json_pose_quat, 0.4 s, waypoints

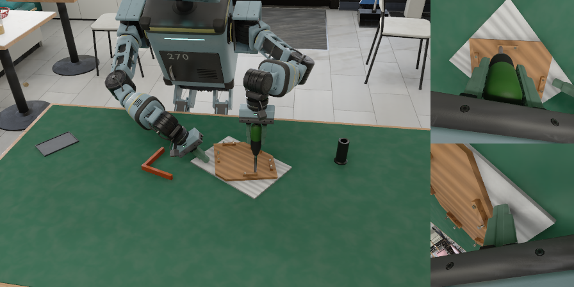R 555 152 781, -9 64 -76, 11 -76 -65, 0. L 618 343 930, 10 0 -99, 4 -100 0, 36. Base. Camera 1770 449 1752, -79 -17 -59, -18 98 -4
{"right": {"position": [0.555, 0.152, 0.781], "rotation": [0.343, -0.937, -0.066, 0.024], "gripper": 0.000}, "left": {"position": [0.618, 0.343, 0.930], "rotation": [0.000, -0.998, -0.021, -0.052], "gripper": 0.036}, "base": [0.000, 0.000, 0.000]}

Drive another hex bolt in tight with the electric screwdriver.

{"right": {"position": [0.554, 0.151, 0.775], "rotation": [0.338, -0.938, -0.067, 0.027]}, "left": {"position": [0.619, 0.343, 0.922], "rotation": [0.004, -0.999, -0.015, -0.049], "gripper": 0.023}}
